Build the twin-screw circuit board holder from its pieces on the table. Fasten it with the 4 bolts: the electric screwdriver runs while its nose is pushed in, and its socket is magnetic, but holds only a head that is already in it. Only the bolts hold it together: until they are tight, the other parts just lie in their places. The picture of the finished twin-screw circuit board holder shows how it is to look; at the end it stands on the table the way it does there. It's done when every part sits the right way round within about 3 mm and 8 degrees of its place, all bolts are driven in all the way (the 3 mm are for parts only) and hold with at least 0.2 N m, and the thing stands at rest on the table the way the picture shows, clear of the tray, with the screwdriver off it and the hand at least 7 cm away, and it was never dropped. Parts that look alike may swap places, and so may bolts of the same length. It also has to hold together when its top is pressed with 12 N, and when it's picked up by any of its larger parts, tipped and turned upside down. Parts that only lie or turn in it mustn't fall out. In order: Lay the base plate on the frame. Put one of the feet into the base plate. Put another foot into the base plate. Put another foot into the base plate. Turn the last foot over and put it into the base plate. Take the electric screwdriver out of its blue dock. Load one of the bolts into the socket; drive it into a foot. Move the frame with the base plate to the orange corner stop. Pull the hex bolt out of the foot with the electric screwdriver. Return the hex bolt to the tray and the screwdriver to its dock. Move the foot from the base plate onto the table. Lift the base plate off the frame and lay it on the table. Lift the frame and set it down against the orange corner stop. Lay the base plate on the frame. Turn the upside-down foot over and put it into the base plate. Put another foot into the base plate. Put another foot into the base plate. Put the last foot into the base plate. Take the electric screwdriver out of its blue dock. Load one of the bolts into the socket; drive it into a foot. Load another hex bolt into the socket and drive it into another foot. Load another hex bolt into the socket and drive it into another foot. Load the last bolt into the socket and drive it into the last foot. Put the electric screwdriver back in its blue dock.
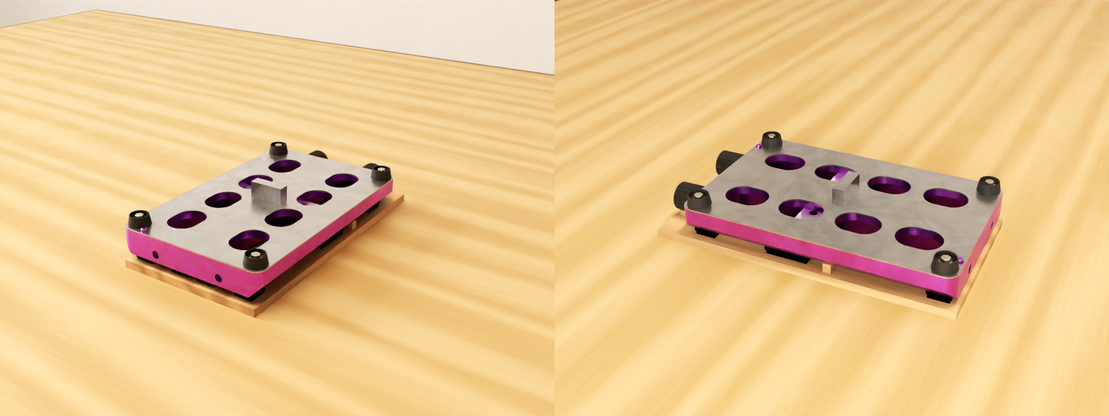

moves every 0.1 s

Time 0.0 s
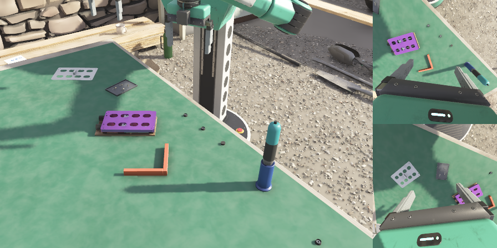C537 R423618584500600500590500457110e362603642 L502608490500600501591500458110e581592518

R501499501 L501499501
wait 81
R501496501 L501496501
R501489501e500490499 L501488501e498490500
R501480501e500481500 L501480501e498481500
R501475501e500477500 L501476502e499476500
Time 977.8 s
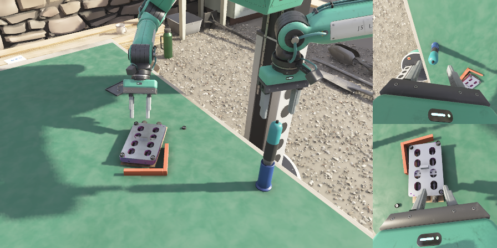C537 R462675497499583444400500501044e463628621 L557626432501600501403501475066e647549425

R545490505502480500500
R549497506501477500500
R550500507501476500500
R549500507500476499500
R548502506498477499500
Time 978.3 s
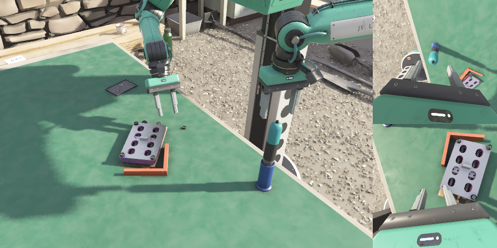C537 R487674500522584450408500461044e461626620 L557626432501600501403501475066e647549425

R544507505498480498500
R533516504498485498500
R520521503498490499500
R508519503
R502512502
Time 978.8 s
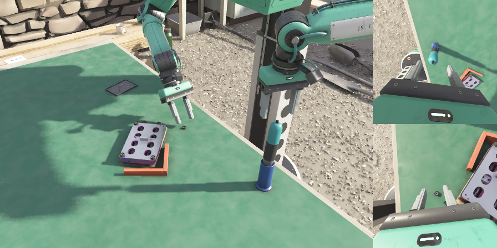C537 R499682501533582453417500444044e462628618 L557626432501600501403501475066e647549425

R500506501
hold
hold
hold
hold
hold
hold
hold
R500499501
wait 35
R500500501500500500494
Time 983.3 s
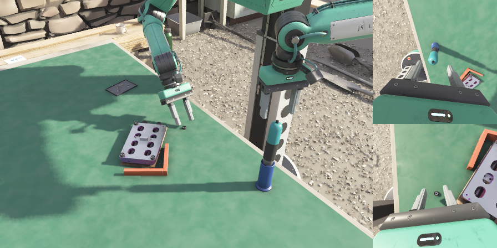C537 R499683501533582453417500444044e463628618 L557626432501600501403501475066e647549425

R501502501
R501504501500500500494
R501506501
R500506501500500500494
R500505501
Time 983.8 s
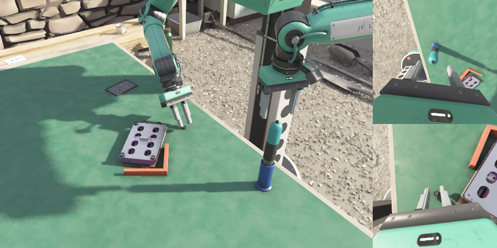C537 R499686501533582453417501444027e464629617 L557626432501600501403501475066e647549425

R500505501
R500506501
R500505501
R500504501
R500504502500500501503
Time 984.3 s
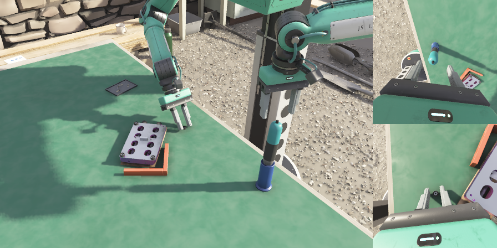C537 R499689501533582453417500444027e464629617 L557626432501600501403501475066e647549425

R501505502
R501505501
R501499501500500500496
hold
hold
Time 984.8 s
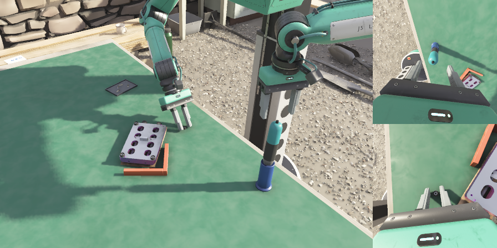C537 R499690501532582453417500444026e465629617 L557626432501600501403501475066e647549425

hold
hold
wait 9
R500499501500500500494
hold
R500498501500500500494
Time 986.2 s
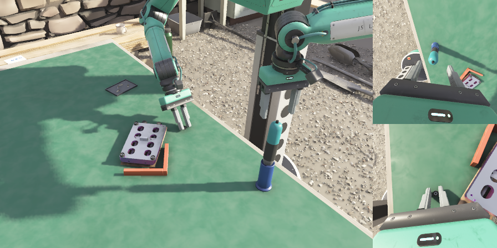C537 R499689501532582453417500444016e465629617 L557626432501600501403501475066e647549425

hold
R500499501499500500495
hold
R500499501500500500495
R500499501500500500504
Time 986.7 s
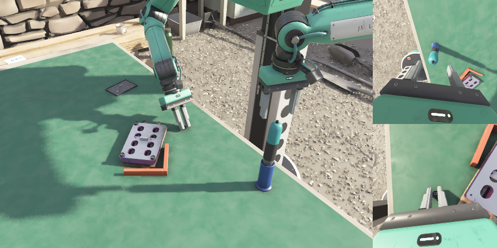C537 R499689501532582453417500444015e465629617 L557626432501600501403501475066e647549425

hold
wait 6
R501497501
R501491501
R499483500500501500500
R491474497501505500500
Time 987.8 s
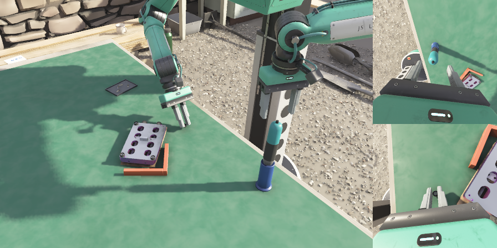C537 R499686500532582452417500444015e464629617 L557626432501600501403501475066e647549425

R482470492501510500500
R471473487500516500500
R465480485500519500500
R466490487499518500500
R473499490499514500500
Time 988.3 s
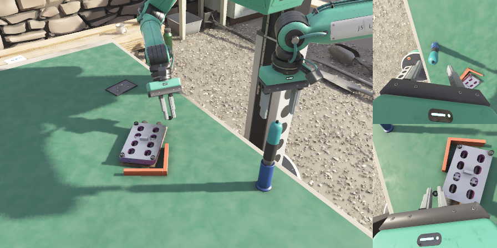C537 R485674494518582446405501468015e463628616 L557626432501600501403501475066e647549425

R485507496499508500500
R495509499
R500506501
hold
hold
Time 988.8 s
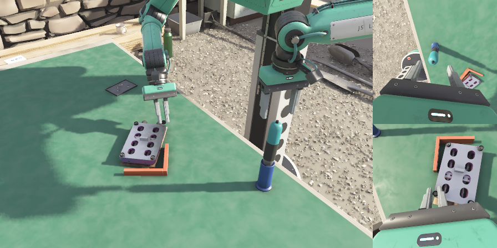C537 R481678492515582444403500475015e464629616 L557626432501600501403501475066e647549425

hold
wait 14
R500501501
R500503502
R500504502500500501500
R500504502
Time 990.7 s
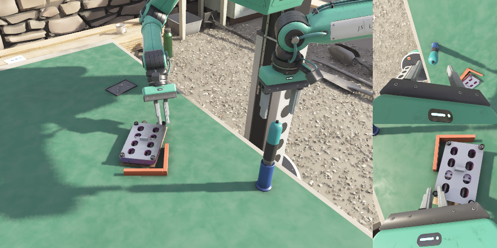C537 R481679493514582445403500475015e465629616 L557626432501600501403501475066e647549425

R500504502
R500505502
R500505502
R500504502
R500504502
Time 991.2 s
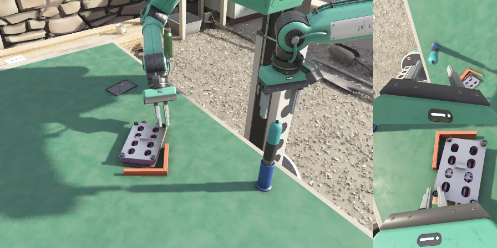C537 R481682493514582445403500475015e465630616 L557626432501600501403501475066e647549425

R500504502
R500499501
hold
hold
hold
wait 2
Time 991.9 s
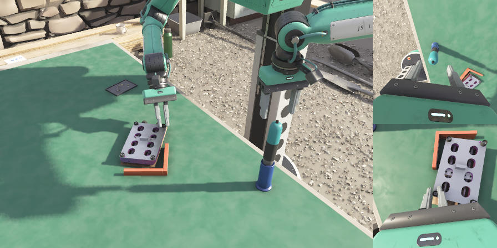C537 R481682493514582445403499475015e465630616 L557626432501600501403501475066e647549425

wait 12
R501500501
hold
hold
hold
hold
hold
hold
hold
hold
hold
R501500501500500500515
R501500501500500500509
hold
hold
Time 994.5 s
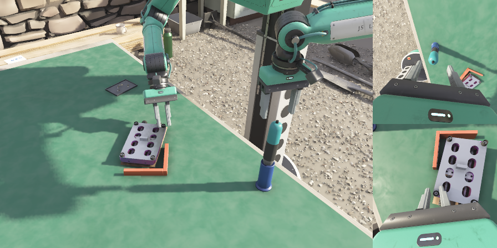C537 R481682493514582445403499475024e466630616 L557626432501600501403501475066e647549425

hold
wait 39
R500497501
R500487501500501500500
R498479506501503498500
R491479521506511494500
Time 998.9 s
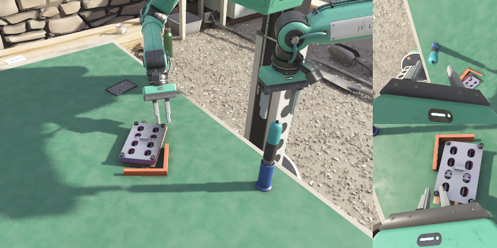C537 R481677494514582445403501477024e465629617 L557626432501600501403501475066e647549425

R485485537510519490500
R482492547513524489500
R480498550514526489500
R479500552514527489500
R479500553514528490494
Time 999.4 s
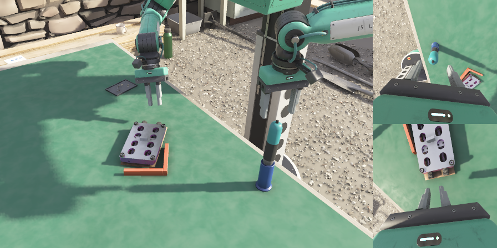C537 R471673516510591459404520521024e465627632 L557626432500600501403501475066e647549425

R478500553513529491500
R478500552513529492494
R478500552513529494500
R478499552513530495497
R477500551513530496500
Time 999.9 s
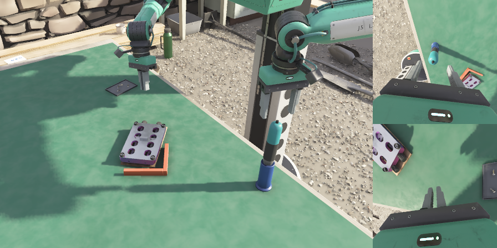C537 R459673543505597477433520571010e467623648 L557626432500600501403501475066e647549425

R477501551512530497500
R478500550512530498500
R479499548511530500500
R480504544510527501500
R484511537508522501500
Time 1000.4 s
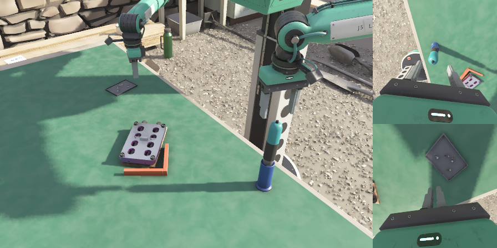C537 R447674569501600496480504598010e470617661 L557626432501600501403501475066e647549425

R490515522505513501500
R495514508502505500500
R499508501501501500500
hold
hold
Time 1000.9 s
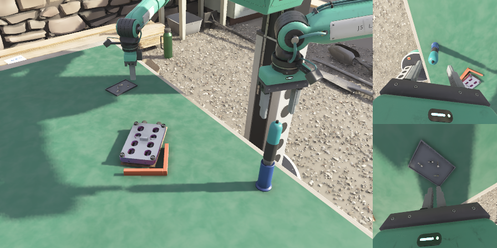C537 R444680574500600501492499600010e471617663 L557626432501600501403501475066e647549425

R500500501
R500500501
R500499501
Re500504500
L501498501e501508501
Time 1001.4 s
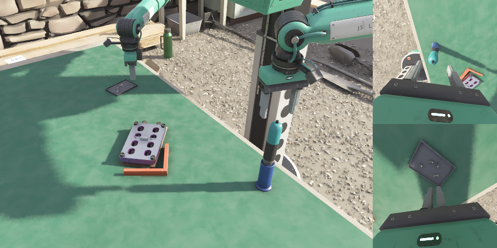C537 R444679574500600501492499600010e471618663 L557626432501600501403501475066e647549425

Le502511501
Re496510501 Le501512501
R501498501e496511501 Le501514501
Re495514501 Le502516501
Re495515501 Le502518501
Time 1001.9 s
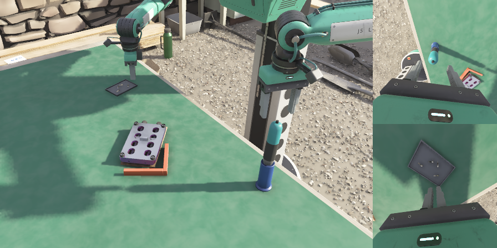C537 R444679574500600500492500600010e469624664 L557626432500600501403501475066e649556426

Re494516500 Le501519501
Re494517500 Le501520500
Re494518499 Le500521500
Re494517499 Le500521500
Re494516499 L500499501e499521499
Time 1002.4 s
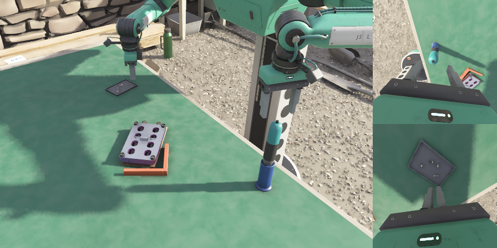C537 R444679574500600500492500600010e467632664 L557626432500600501403501475066e650566427

Re494516499 Le499520499
R500500501e494515498 Le498518499
Re495514498 L501500501e498515499
Re496512498 Le498513499
R501500500
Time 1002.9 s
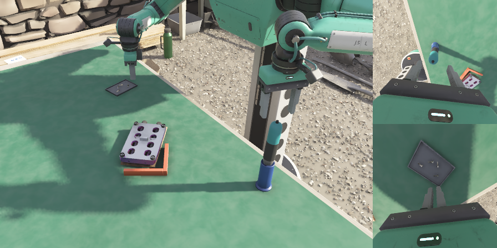C537 R444679574500600501492499600010e464640664 L557626432501600501403501475066e650575427

R501500500e497507498 Le498508499
hold
R500501501
hold
hold
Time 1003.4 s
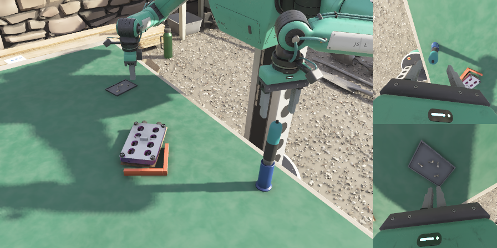C537 R444679574500600501492499600010e463641663 L557626432500600501403501475066e650577427

R501500501
L500500501
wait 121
L501501501500500500494
L502507502499500501500
L503514503498500502500
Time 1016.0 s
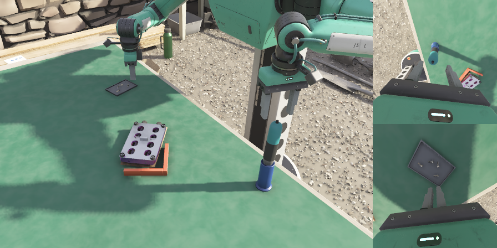C537 R444680574500600501492499600010e463641663 L557627432500600501403500475060e650577427

L504521502498500502496
L504525501499500502500
L503527500
L502527500
L501526500
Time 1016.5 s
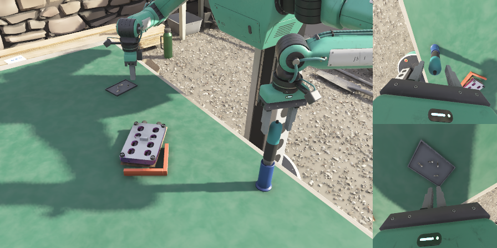C537 R444680574500600501492499600010e463641663 L559641432498600499403497475056e652577429

L500524501
L500519501
L500514501
L500507501
L500502501499500500500
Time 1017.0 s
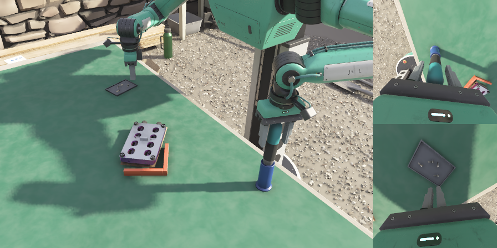C537 R444680574500600501492499600010e463641663 L558650432498600499403497475056e651578428

hold
hold
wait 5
L501500501
L500502500
L500504500
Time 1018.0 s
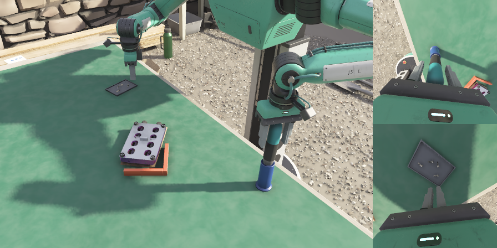C537 R444680574500600501492499600010e463641663 L558651432498600498403497475056e651578428

L500504501
L500502501
L500500501
hold
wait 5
L500499501500500500460
